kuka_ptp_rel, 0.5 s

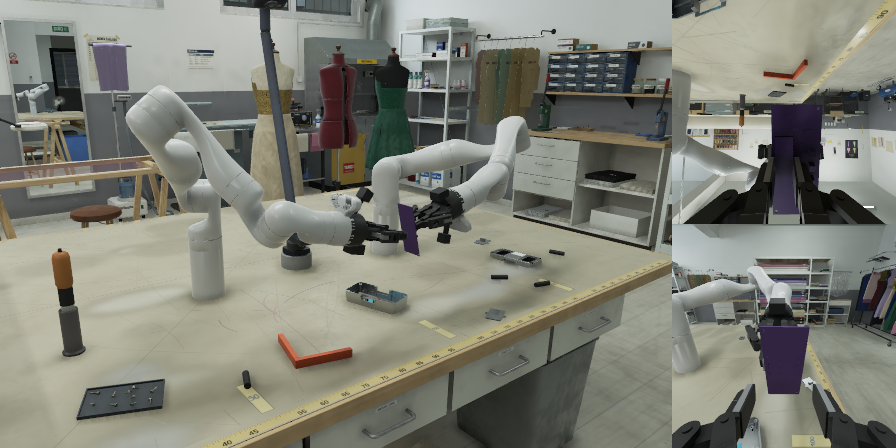R joints -33 57 -47 103 -56 50 136, 520 -58 247, 0 98 -21, 100 0 0, 59. L joints -39 72 -74 105 -21 28 106, 507 27 249, 0 -97 -23, 100 0 -1, 18. Camera 1424 -866 599, -78 56 -27, 58 81 0

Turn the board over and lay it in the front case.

R: PTP_REL {A1 0.77, A2 0.62, A3 -0.31, A4 -0.07, A5 -0.59, A6 -0.81, A7 0.31}
L: GRIP(0.0)
